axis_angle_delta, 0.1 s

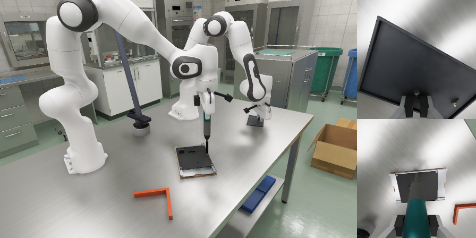R 460 24 229, 0 1 -100, 71 -71 -1, 31. L 479 556 18, 0 0 -100, -76 65 0, 9. Camera 964 -655 585, -64 65 -41, 73 69 -5

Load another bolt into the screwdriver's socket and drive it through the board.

right position: 0.1 0.1 0.0; rotation: 0.54 -0.83 0.13 0.1; gripper: 0.0
left position: 0.0 0.0 -0.2; rotation: 0.45 -0.84 -0.31 0.2; gripper: 1.0
